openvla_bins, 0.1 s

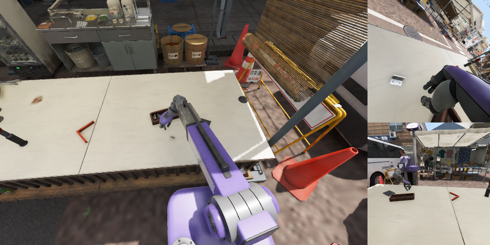R -124 31 1011, -9 49 87, -79 49 -36, 13, tips 15 33 122, 24 62 123, 6 62 123, -9 31 78, -18 32 68. Base. Head -5 54. Camera 1653, 0 -59 -81

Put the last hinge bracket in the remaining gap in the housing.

131 133 125 124 120 108 37 128 128 128 128 128 128 128 128 128 128 128 128 128 128 128 128 128 128 128 128
